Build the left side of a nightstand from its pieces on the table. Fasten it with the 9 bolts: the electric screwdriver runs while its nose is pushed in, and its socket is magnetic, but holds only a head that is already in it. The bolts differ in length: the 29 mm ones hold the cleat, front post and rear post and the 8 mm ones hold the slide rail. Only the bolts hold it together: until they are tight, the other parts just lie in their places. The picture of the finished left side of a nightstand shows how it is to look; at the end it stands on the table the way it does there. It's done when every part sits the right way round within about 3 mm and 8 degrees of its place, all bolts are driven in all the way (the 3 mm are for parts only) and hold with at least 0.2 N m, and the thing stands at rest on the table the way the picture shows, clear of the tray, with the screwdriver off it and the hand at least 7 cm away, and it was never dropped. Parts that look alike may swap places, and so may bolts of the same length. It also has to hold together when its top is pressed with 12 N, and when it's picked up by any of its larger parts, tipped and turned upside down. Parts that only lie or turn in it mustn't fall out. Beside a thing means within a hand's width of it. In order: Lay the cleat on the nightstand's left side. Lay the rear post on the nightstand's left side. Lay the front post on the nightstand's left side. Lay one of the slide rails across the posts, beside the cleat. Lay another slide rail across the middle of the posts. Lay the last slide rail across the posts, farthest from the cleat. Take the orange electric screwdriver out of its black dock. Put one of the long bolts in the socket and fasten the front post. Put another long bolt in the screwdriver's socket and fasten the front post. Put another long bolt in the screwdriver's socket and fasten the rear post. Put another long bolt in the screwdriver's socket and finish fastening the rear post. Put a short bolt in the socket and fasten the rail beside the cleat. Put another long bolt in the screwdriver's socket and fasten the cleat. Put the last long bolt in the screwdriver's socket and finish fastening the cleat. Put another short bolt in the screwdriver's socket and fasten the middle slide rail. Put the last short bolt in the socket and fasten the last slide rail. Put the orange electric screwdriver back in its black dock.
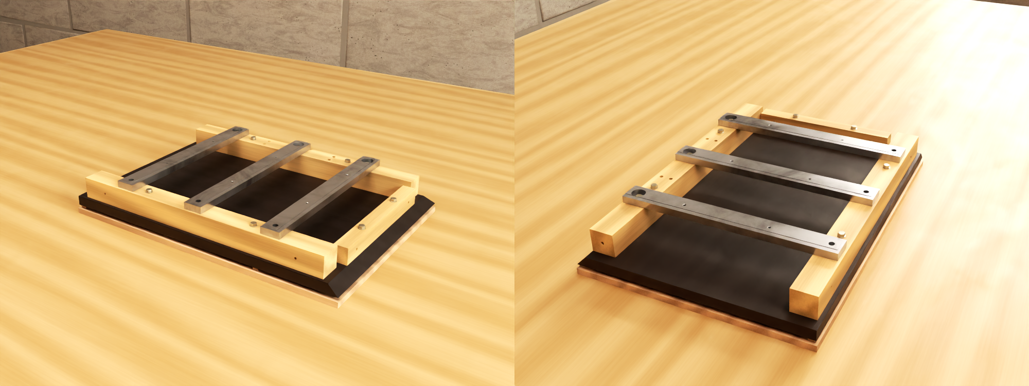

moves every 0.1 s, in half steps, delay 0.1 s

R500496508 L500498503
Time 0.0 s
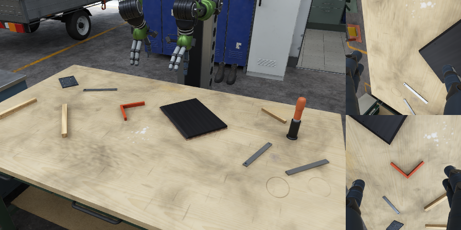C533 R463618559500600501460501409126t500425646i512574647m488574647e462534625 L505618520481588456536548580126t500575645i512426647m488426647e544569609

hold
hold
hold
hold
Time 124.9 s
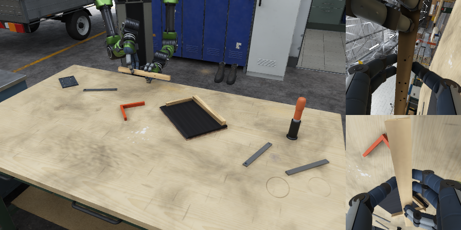C533 R446650595513595471524525594016t500485645i512518646m488518646e408655685 L464653592476471407486595474018t500519645i512483647m488483647e493662733

Li500510496m500513495
Lt500485494i500511496m500514495
hold
Rt500518492i500484494m500482493
R501498501t500516493i500486495m500483493
Rt500508497i500493498m500491497
Rt500501500i500499500m500499500
Rt500499500i500501500m500502500
Rt500498500i500503500m500503500
hold
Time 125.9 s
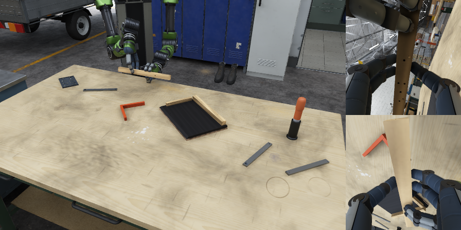C533 R446650594513595471524525594020t500483646i512520646m488520647e408655685 L464654592476471407486595474017t500518645i512483646m488483647e493662733

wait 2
Rm500498500
Rt500489500i500508500m500506500
R499498501i500509501m500507500
Rt500490500i500506501
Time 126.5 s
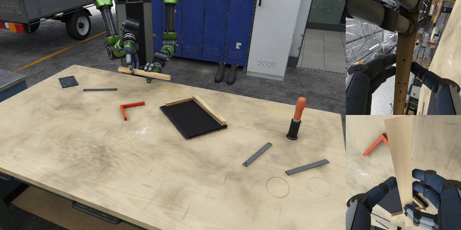C533 R446650594513595471524525594029t500477646i512525646m488523646e408655685 L464653592476471407486595474017t500518645i512483646m488483647e493662733

hold
hold
hold
R500496503t500497500i500502500m500503500
R499496504
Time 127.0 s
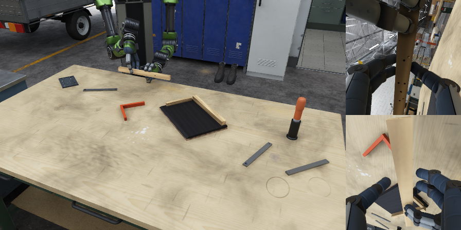C533 R446650594513595471524525594042t500470646i512529647m488529646e408655685 L464653592476471407486595474017t500518645i512483646m488483647e493662733

R499486507
R496472510 Lt500486495
R494458514i500501500
R493446518
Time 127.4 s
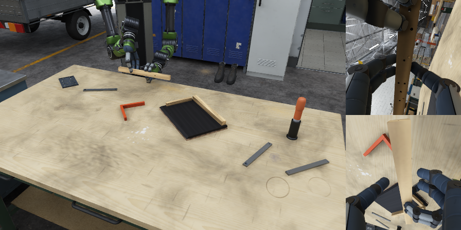C533 R446646595513595471524525594046t500468646i512531647m488531646e409654684 L464653592476471407486595474017t500518645i512483646m488483647e493662733

R492442520
R493446518
R494460514
R497476508
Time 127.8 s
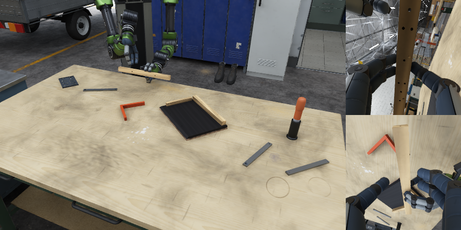C533 R444638598513595471524525594046t500468646i512531647m488531646e411653681 L464653592476471407486595473017t500518645i512483646m488483647e493662733

hold
hold
hold
R500498503
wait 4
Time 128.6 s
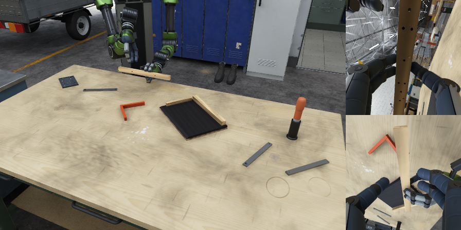C533 R444637598513595471524525594046t500468646i512531647m488531646e412652680 L464653592476471407486595474017t500518645i512483646m488483647e493662733

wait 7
Li500511495
hold
hold
Li500511496 B500500499
B501502489
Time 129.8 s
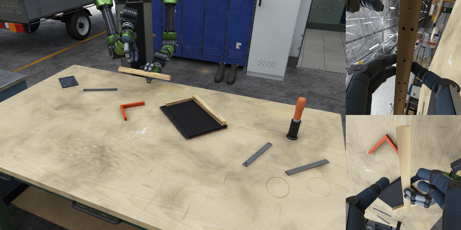C533 R444637598513595471524525594046t500468646i512531647m488531646e411652680 L464653592476471407486595474017t500518645i512483646m488484647e493662733

B503505472
B506508455
B507509445
B507509443
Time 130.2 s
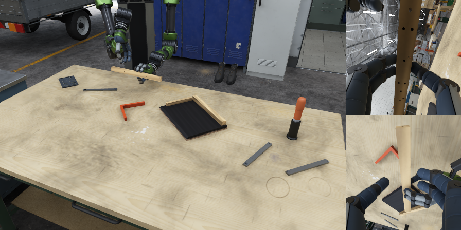C533 R429637597509595470535525590046t500468646i512531647m488531646e406652683 L448653588465471411483595475017t500518645i512483646m488484647e493662725

B506508449
B505506462
B502503481
B501502488
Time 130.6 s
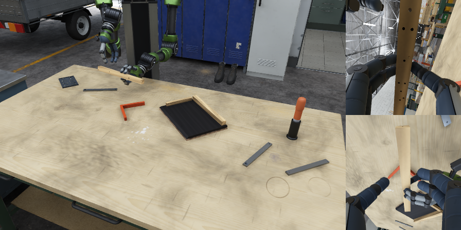C533 R415637598506595469545525586046t500468646i512531647m488531646e402652685 L433654587455471415480595478017t500518645i512483646m488484647e493662718

B502505477
B503508459
B504510447
B505511443
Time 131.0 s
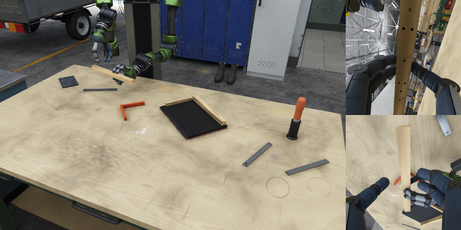C533 R402637601502595469554525580046t500468646i512531647m488531646e398652689 L418653588446471421478595480017t500518645i512483646m488484647e492662711

B505511447
B504508458
B502504475
B500502487
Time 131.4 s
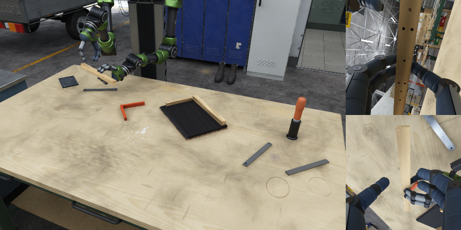C533 R387637605498595469563525573046t500468646i512531647m488531646e394652693 L402654590437471428475595483017t500518645i512483646m488484647e491662704

B500504482
B501507464
B502510449
B502512443
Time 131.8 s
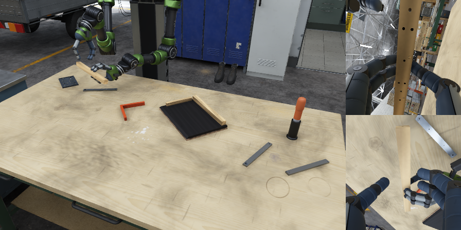C533 R376637611495595469570525566046t500468646i512531647m488531646e392652698 L389653595430471435474595485017t500518645i512483646m488484647e489662699

B502512445
B502510455
B501506472
hold
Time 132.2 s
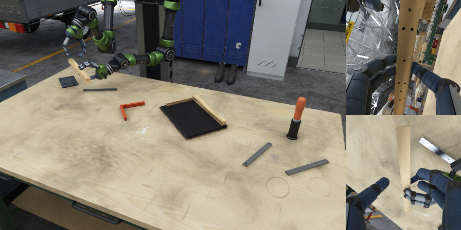C533 R363637620491595470579525557046t500468646i512531647m488531646e390652704 L374653602422471444472595489017t500518645i512483646m488484647e486662693

hold
hold
hold
hold
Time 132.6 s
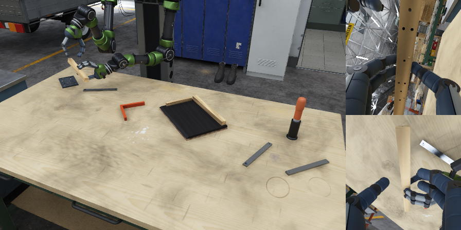C533 R362637621491595470579525556046t500468646i512531647m488531646e390652705 L373653603422471445472595489017t500518645i512483646m488484647e486662693

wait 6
Lt500486495
hold
hold
Li500510497
hold
Lm500514494
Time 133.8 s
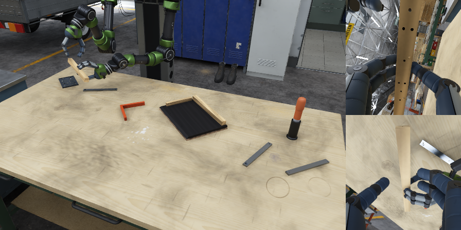C533 R362637621491595470579525556046t500468646i512531647m488531646e390652704 L373653603422471445472595489017t500518645i512483646m488484647e486662693

L504498499500498500500i500511496
L513496490503496497500
L527494476507490496500m500514495
L544490456511482494500
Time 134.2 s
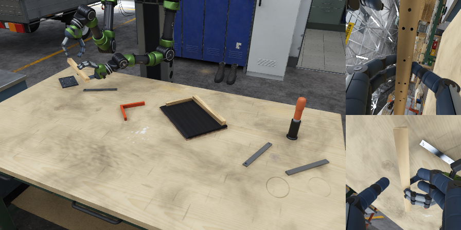C533 R362637621491595470579525556046t500468646i512531647m488531646e390652704 L374653602423472443473596489017t500518645i512483646m488484646e486662693

L561486439517474491500
L573482423520468489500
L582478415521464487500
L587478409523462486500
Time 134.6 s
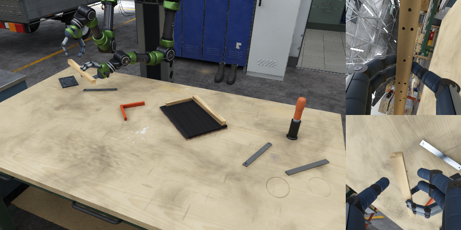C533 R362637621491595470579525556046t500468646i512531647m488531646e390652704 L384652591430481431479598495017t500518645i512483646m488484646e486662691

L590478406524460487500
L589476405524460487500
L589478408525460486500
L589476408525460486500
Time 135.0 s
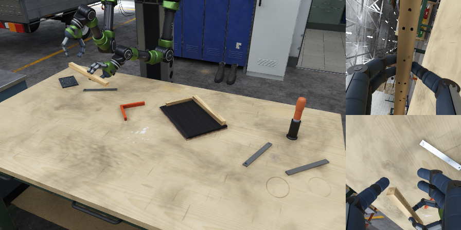C533 R362637621491595470579525556046t500468646i512531647m488531646e390652704 L398649576445496417487599504017t500518645i512483646m488484646e483660684

L587480412525460489500
L583484422524462493500
L580490436525462500500
L576498454525462508500
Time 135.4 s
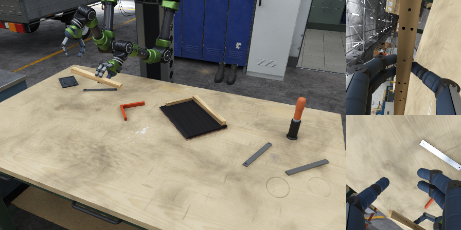C533 R362637621491595470579525556046t500468646i512531647m488531646e390652705 L412647562464511407490598515017t500518645i512483646m488484646e479657675

L575504470526462514500
L571508480524462518500
L568510486524464521500
L566512487524464524500
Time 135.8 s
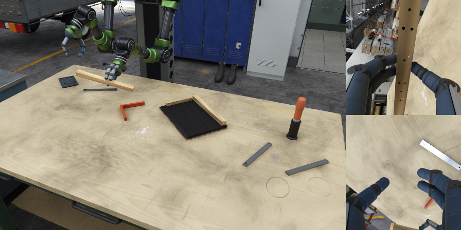C533 R363637621491595470579525556046t500468646i512531647m488531646e390652705 L424648556482522404479594526017t500518645i512483646m488484646e479656672

L566512487524464524500
L568510488524462524500
L568510488524464524500
L568510488524464524500
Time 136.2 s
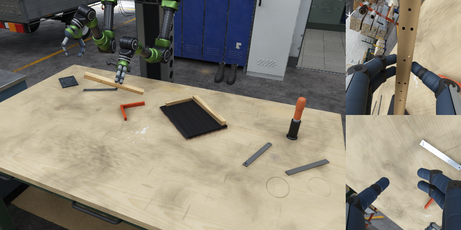C533 R363637621491595470579525556046t500468646i512531647m488531646e390652705 L435650554498534406461586532017t500518645i512483646m488484646e480655669

L566512487524464524500
L566512487524462524500
L566512487524464524500
L569512487524464524500
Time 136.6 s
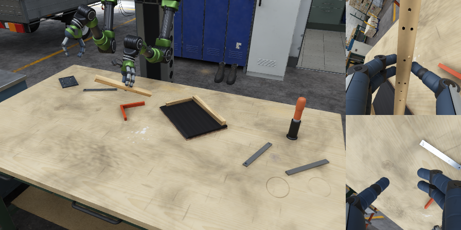C533 R363637621491595470579525556046t500468646i512531647m488531646e390652705 L446653552511547412443576533017t500518645i512483646m488484646e481653664

L569512487524464524500
L568510486524464524500
L569510484524462524500
L569510484524464524500
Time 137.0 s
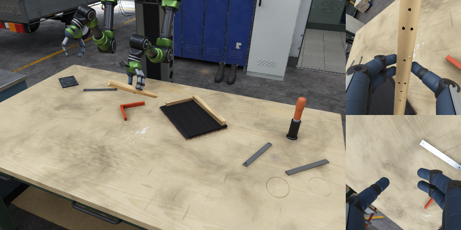C533 R363637621491595470579525556046t500468646i512531647m488531646e390652705 L457655549520560423428563529017t500518645i512483646m488484646e483651659

L569510484524464524500
L569512487524464524500
L571510486524464524500
L571510486524464524500
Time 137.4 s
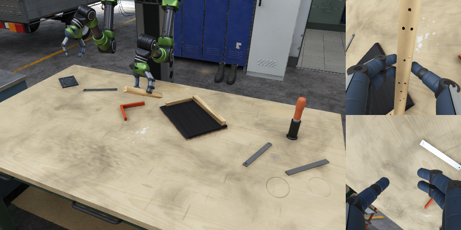C533 R363637621491595470579525556046t500468646i512531647m488531646e390652705 L469658547526573436415549521017t500518645i512483646m488484646e487648653

L571510486524464524500
L571510486524464524500
L571512486524462524500
L572510484524464524500
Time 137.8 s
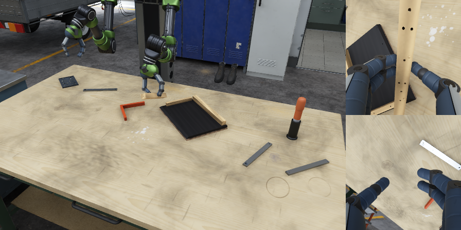C533 R363637621491595470579525556046t500468646i512531647m488531646e390652705 L480660545527584452407534509017t500518645i512483646m488484646e492644646

L571512486524464524500
L571510486521464524500
L571512486521464524500
L571512486523464523500
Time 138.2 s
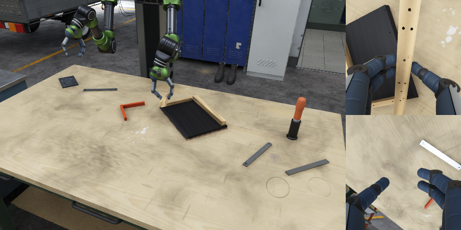C533 R363637621491595470579525556046t500468646i512531647m488531646e390652705 L491663542523592469403522493017t500518645i512483646m488484646e498639640

L571510486524464524500
L569510487524464524500
L569510487524464524500
L565510488521466521500
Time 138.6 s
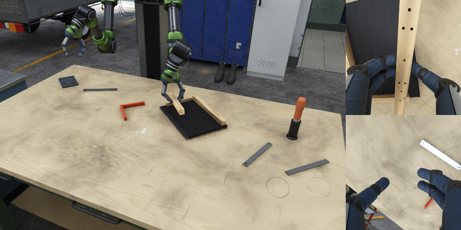C533 R363637621491595470579525556046t500468646i512531647m488531646e390652705 L502665540515598486404511476017t500518645i512483646m488484646e505633634

L558508490518470518500
L544506493514476514500
L531502494509484511500
hold
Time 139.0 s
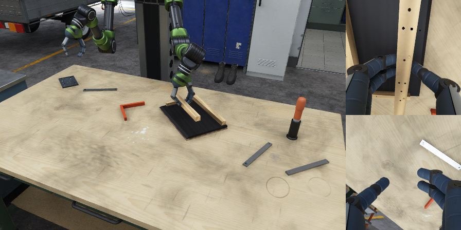C533 R363637621491595470579525556046t500468646i512531647m488531646e390652705 L511667538506600498408505461017t500518645i512483646m488484646e510627630

L507498501
hold
hold
hold
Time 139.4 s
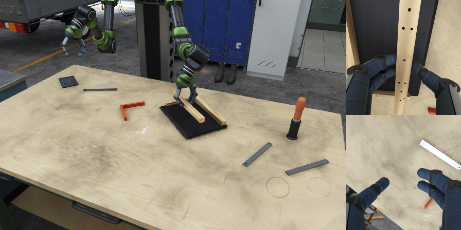C533 R363637621491595470579525556046t500468646i512531647m488531646e390652705 L513667538504600499409503459017t500518645i512483646m488484646e511627630

hold
hold
hold
hold
hold
hold
hold
L500496503
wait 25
L497498503
L490502504
L479510504503500500500
L466520506
L453528507503498500500
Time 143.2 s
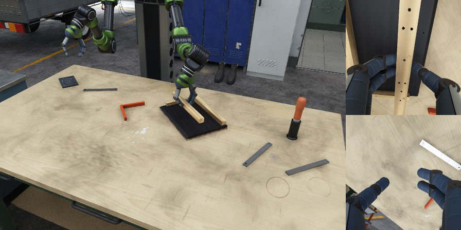C533 R363637621491595470579525556046t500468646i512531647m488531646e390652705 L511669538504600500409503459017t500518645i512483646m488484646e510627630

L446536509
L445538510
L452538509501500501500
L465534507
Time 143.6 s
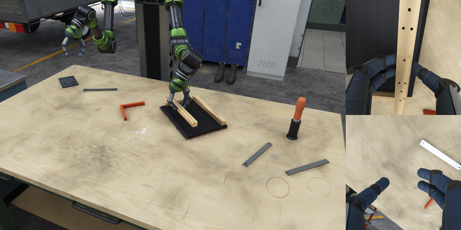C533 R363637621491595470579525556046t500468646i512531647m488531646e390652705 L503675539504600501409504458017t500518645i512483646m488484646e506630631

L477532506
L489530506
L496528504
L499522504
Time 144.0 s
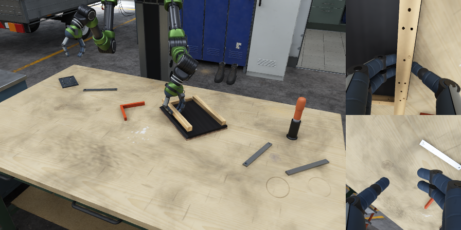C533 R363637621491595470579525556046t500468646i512531647m488531646e390652705 L499680539503600502409504459017t500518645i512483646m488484646e505631632

L499516504
L500510503
L500504503
hold
